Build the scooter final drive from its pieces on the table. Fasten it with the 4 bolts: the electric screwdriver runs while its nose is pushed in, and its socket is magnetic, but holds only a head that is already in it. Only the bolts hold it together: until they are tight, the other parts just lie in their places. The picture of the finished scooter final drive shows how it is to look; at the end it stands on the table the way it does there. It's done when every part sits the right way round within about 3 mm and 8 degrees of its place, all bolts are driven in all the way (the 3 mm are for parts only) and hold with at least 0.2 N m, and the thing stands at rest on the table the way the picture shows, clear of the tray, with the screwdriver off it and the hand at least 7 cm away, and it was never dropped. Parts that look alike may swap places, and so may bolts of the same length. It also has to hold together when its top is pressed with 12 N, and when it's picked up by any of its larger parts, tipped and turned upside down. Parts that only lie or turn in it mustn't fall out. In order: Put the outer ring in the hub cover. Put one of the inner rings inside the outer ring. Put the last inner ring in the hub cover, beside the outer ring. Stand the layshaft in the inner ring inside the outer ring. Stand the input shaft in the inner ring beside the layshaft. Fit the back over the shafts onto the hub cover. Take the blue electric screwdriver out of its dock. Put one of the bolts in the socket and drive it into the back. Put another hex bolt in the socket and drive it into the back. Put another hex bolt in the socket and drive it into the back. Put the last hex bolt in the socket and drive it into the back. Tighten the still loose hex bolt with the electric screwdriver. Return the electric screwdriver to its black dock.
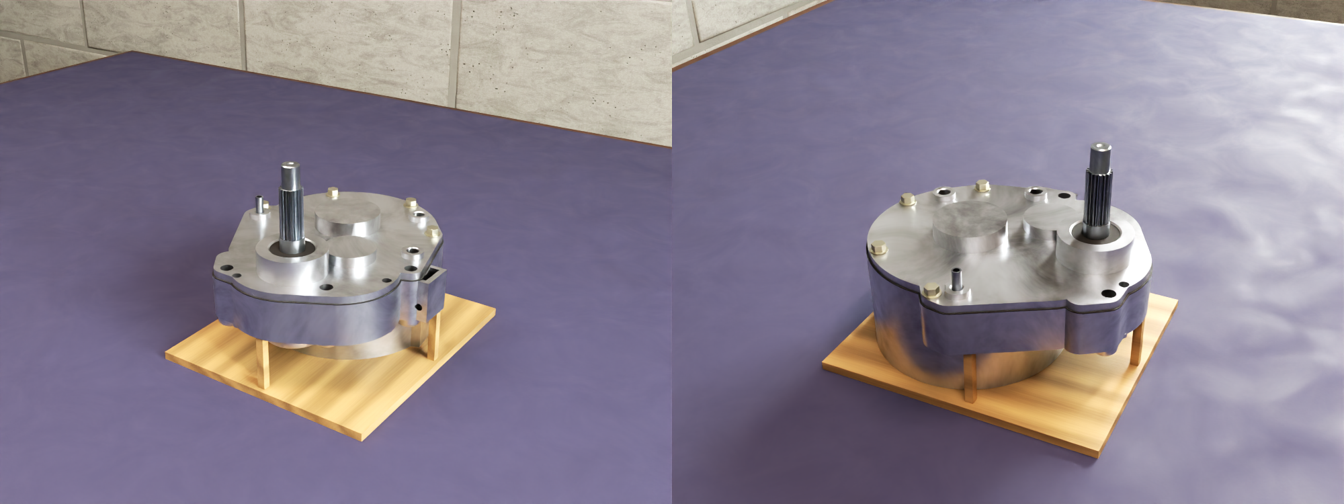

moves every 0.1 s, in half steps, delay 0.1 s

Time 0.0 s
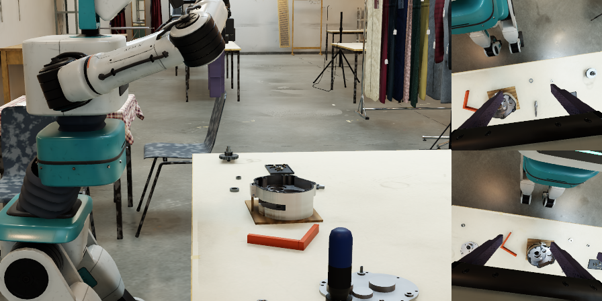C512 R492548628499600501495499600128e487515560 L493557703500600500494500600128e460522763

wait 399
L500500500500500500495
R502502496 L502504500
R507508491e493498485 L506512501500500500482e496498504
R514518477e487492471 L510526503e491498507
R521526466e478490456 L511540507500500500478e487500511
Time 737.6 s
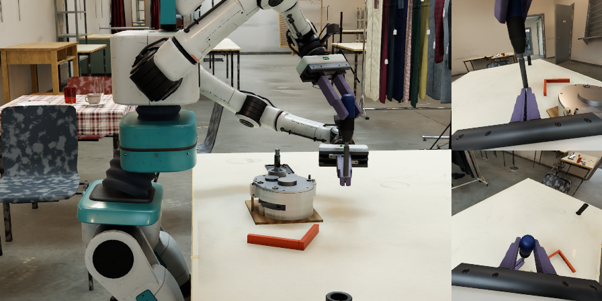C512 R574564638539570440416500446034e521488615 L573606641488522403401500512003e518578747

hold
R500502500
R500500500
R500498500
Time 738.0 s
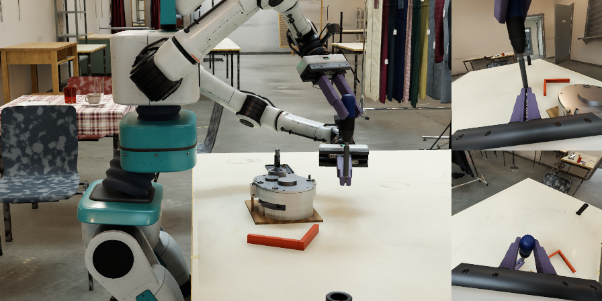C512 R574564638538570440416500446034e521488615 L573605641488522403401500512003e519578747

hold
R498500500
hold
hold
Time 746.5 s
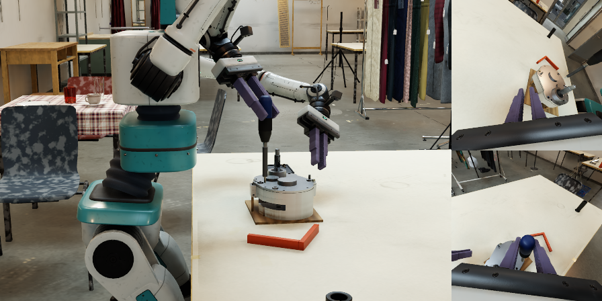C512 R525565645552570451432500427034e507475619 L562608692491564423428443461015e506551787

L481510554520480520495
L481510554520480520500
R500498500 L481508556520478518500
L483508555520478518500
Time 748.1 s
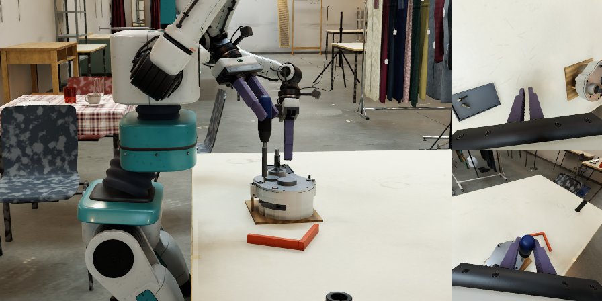C512 R525565645552570451432500427034e507474619 L545615741495594465506465406010e485536802

L479506556517472508500
L481508556520470506500
L483510557520470504500
L483508557518470504500
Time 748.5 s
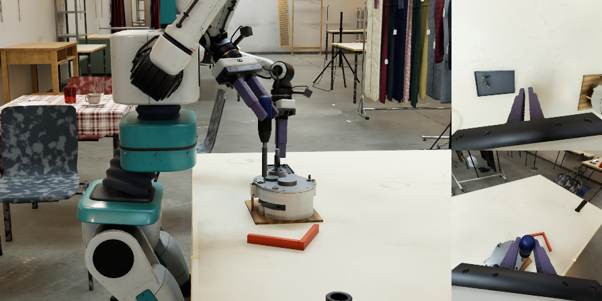C512 R525565645552570451432500427034e507474619 L540617755498598479532481407010e476536805

L481508556518472504500
L481508554518472502500
L481508552516472501500
L486506545514476501500
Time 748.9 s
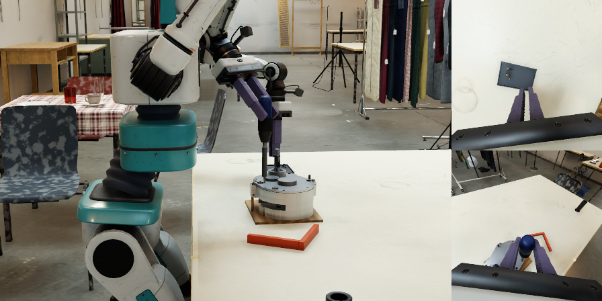C512 R525565645552570451432500427034e507474619 L536619767499600492552493415010e470536807

L489506535512482501500
L492504521508488501500
L495502514506492501500
L495502506
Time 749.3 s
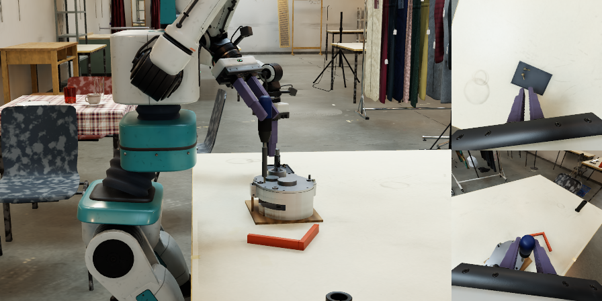C512 R525565645552570451432500427034e507474619 L534619774499600499562499421010e468536807

hold
L500500500
hold
hold
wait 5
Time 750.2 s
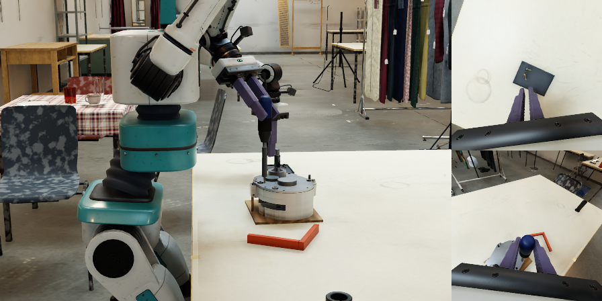C512 R525565645552570451432500427034e507474619 L533620774499600500563501422010e468536807

hold
hold
hold
hold
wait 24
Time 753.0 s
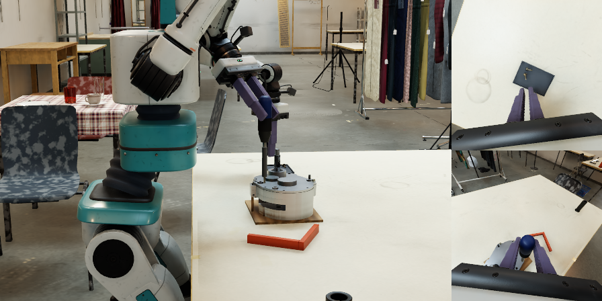C512 R525565645552570451432500427034e507474619 L533620774499600500563501422010e468536807

hold
hold
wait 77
R500500500
R502502500
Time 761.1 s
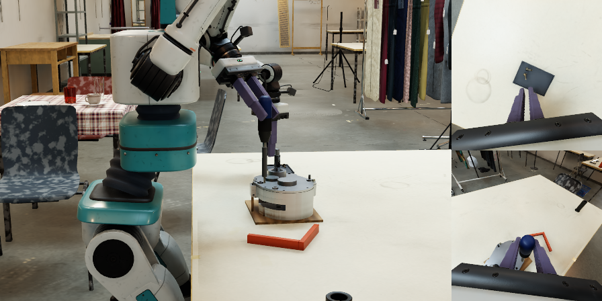C512 R525565645552570451432500427034e507474619 L533620774499600500563501422010e468536807

R502506498
R500508498
R498508500
R498506500
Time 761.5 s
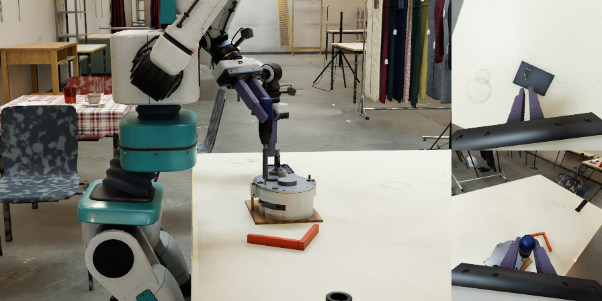C512 R526567645552570451432500427034e508475620 L533620774499600500563501422010e468536807

R500506500
R500506500
R500508500
R500508500
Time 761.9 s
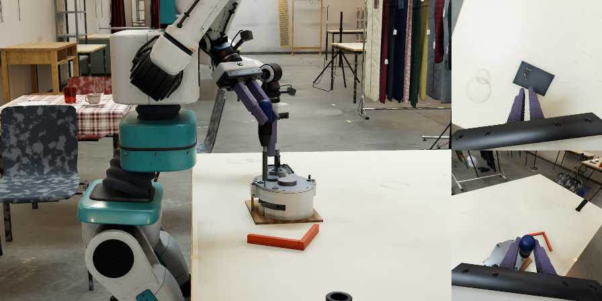C512 R526568645552570451432500427034e508475620 L533620774499600500563501422010e468536807

R500508500
hold
hold
hold
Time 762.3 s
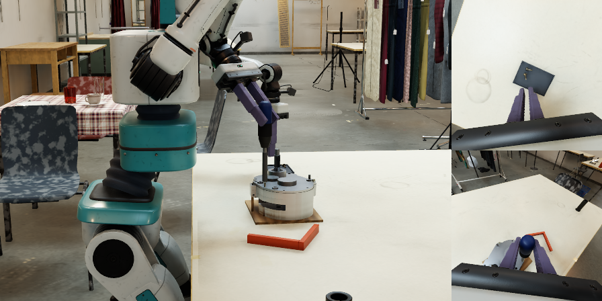C512 R525569645552570451432500427034e508476621 L533620774499600500563501422010e468536807

hold
hold
hold
hold
